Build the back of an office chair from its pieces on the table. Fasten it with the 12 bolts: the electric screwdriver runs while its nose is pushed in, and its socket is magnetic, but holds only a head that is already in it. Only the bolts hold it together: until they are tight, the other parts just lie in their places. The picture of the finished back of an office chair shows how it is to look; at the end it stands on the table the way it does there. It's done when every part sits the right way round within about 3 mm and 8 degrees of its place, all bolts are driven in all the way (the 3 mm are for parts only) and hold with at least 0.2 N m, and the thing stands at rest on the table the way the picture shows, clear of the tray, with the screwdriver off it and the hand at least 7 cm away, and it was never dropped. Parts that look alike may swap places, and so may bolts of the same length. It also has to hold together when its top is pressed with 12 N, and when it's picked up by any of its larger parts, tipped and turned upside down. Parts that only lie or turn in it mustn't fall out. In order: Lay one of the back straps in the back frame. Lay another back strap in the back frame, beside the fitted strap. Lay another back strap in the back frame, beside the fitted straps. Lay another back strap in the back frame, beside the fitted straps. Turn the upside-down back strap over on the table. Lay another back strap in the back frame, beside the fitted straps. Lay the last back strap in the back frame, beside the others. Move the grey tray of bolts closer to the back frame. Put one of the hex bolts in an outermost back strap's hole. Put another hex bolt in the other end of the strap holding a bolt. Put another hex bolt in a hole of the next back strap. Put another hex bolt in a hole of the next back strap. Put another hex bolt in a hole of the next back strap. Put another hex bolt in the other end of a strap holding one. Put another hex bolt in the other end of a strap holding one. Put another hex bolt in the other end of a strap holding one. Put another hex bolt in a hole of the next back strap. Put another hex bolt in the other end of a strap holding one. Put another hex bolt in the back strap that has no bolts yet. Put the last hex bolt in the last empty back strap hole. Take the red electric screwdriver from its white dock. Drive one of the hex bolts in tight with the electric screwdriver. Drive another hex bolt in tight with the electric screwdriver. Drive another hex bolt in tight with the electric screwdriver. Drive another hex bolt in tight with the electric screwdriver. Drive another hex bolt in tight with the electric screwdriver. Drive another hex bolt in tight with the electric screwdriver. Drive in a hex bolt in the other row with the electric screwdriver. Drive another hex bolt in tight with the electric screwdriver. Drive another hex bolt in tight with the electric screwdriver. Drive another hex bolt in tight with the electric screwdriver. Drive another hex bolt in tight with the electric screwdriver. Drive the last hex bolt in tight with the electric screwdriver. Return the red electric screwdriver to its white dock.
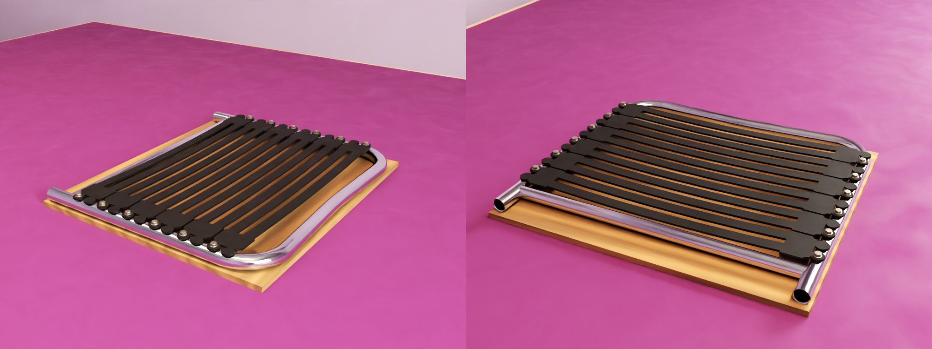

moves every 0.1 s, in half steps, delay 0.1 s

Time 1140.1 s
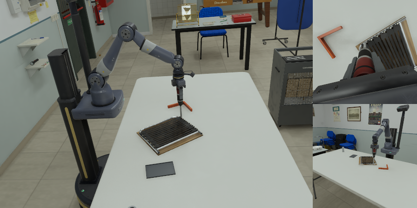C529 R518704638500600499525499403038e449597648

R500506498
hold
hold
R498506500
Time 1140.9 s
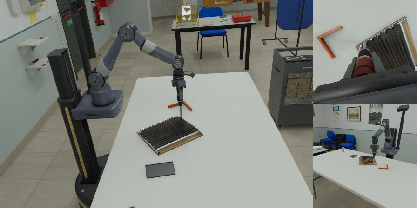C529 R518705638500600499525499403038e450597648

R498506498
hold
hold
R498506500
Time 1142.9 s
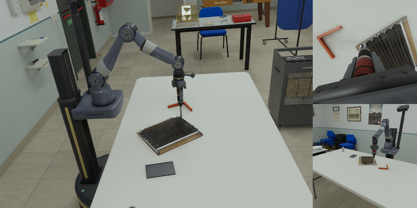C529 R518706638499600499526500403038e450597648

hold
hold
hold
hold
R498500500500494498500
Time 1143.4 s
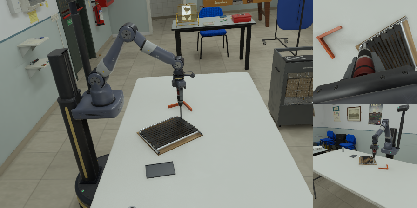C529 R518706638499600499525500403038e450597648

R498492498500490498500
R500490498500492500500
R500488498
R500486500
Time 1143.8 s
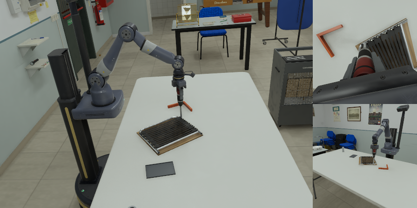C529 R518705637499600500530500405038e450597648

R498490500500500498500
hold
hold
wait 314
R498494498500504500500
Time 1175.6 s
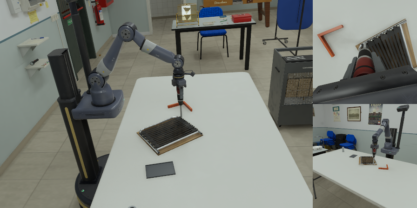C529 R518704637500600499530500405038e449597648

R500488496500508500500
R505486484504508502500
R514488463514506505500
R524494447520502509500
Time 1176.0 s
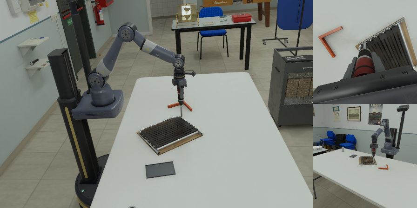C529 R519702635498600502526503403038e449597647

R528496441522500509500
R522496453516500507500
R513498471
R504500490
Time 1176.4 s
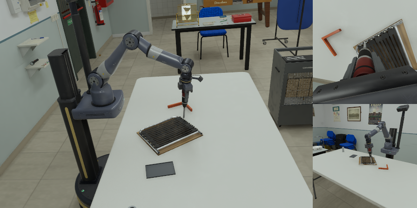C529 R525702624492598516524518405038e456606637

R500502496
R500502498
R498502500
R498500500
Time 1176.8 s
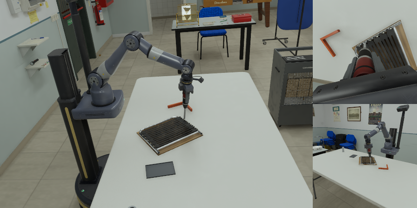C529 R525703623492598516525517405038e457607636

hold
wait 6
R496498502
R496500502
hold
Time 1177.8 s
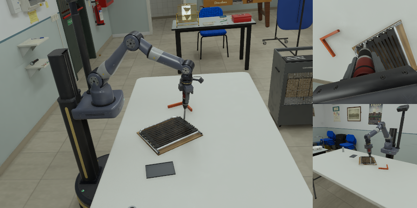C529 R525704623492598516525517405038e457607636

R496500500
hold
R498498500
R498498500
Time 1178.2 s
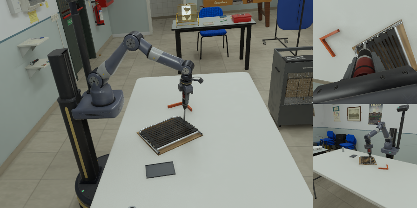C529 R525704624492598516525517405038e457607636

R498500500
hold
hold
hold
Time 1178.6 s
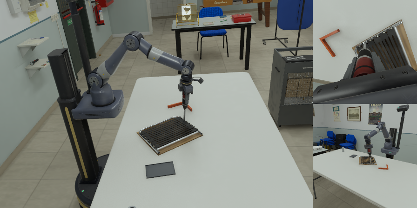C529 R525704624492598516525517405038e457607636

hold
hold
hold
hold
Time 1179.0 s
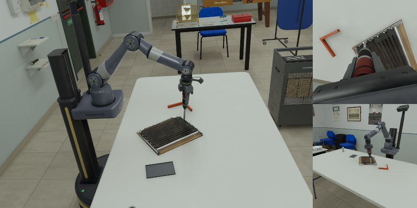C529 R525704624492598516524517405038e457607636

hold
R498502502
R498504502
R498506502
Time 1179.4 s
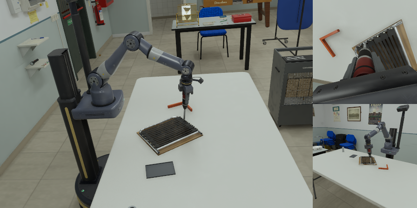C529 R525704624492598516525517405038e457607636

hold
hold
R496504500
R496504500502500500500
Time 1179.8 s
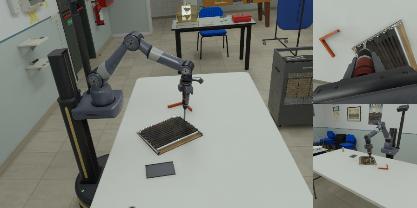C529 R525705624492598516525517405037e457607637

hold
R498500500
hold
hold
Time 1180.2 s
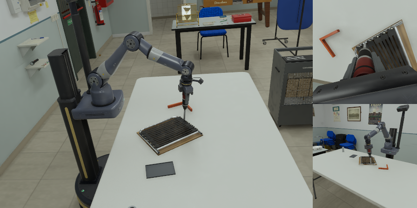C529 R525705624492598516525518405038e457608636

hold
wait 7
R496498504498500500500
R494496506494500498500
R492494510492500496500
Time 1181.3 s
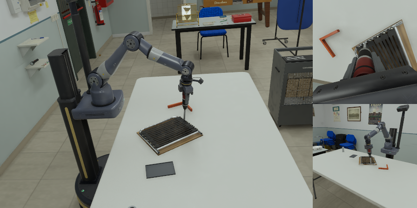C529 R525705624493598516525517405038e457607637

R491494512490500494500
R491496514488500495500
R493496514488500497500
R493496512490500496500
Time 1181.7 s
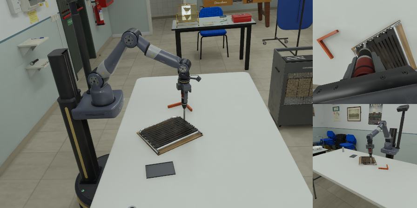C529 R523704627496600508525509404038e454603640

R492498510492500496500
R494498508494500498500
R496498506494500498500
R496498504
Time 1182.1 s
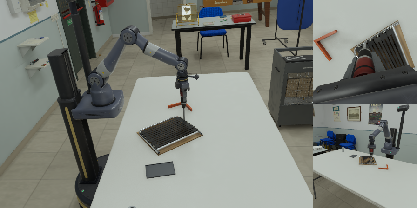C529 R522704629499600501525502403038e453600644

hold
R498498500
hold
hold
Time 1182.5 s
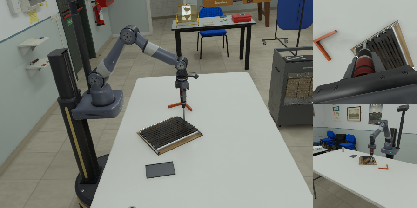C529 R522704630499600500525500403038e452600644

hold
hold
hold
hold
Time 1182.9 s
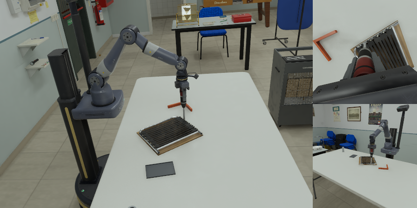C529 R522704630499600500525500403038e452600644

R498498500
hold
R496496502
hold
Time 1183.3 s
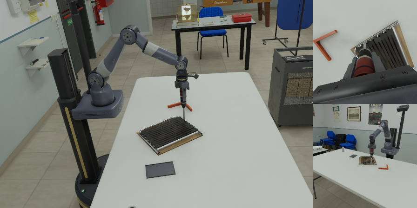C529 R522704630499600500525500403038e452600644

R498498502
R498500500500500500500
R498502500
R496504500
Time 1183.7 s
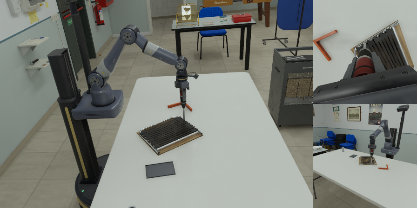C529 R522704630499600499525500403038e452600645

R498506500
R498506500
R498506500
hold
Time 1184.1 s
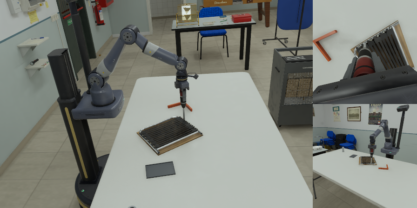C529 R522705630499600499525499403038e452600645

hold
hold
hold
hold
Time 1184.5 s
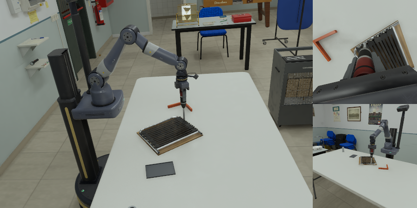C529 R522705630500600499525499403038e452600645

hold
R496506500
hold
R498504498
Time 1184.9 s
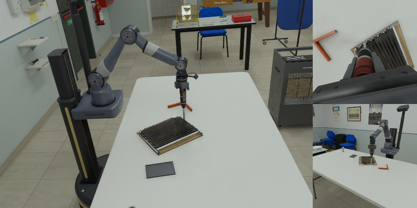C529 R522705630500600499525499403038e452600645

hold
R498506498
R500506500
R500506500
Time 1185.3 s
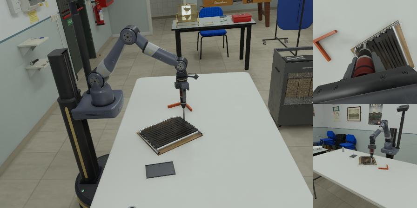C529 R522705630500600500525500403038e452600644

hold
R498506500
R498506498
R496506498
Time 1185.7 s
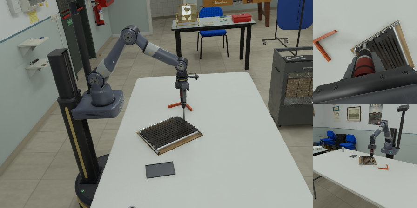C529 R522705630499600499525500403038e453601644

hold
R496506500
R498506500
hold
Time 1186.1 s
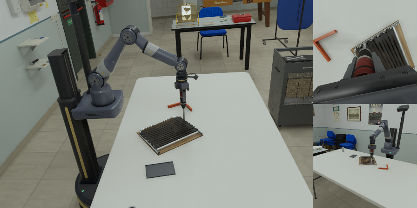C529 R522706630500600500525500403038e453600644

R498506500
hold
hold
R498506500
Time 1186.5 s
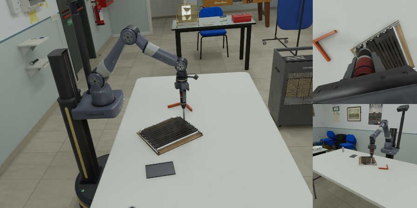C529 R522706630500600499525500403038e453600644

hold
hold
hold
hold
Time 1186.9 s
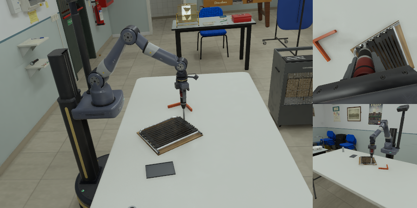C529 R522706630500600499526500403038e453600644

hold
hold
R498504498500498500500
R498498498500492500500
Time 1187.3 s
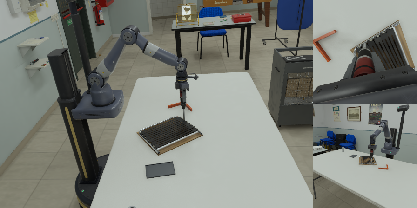C529 R522706630500600499525500403038e453600644

R498492498500490500500
R498490500
R498488500
hold
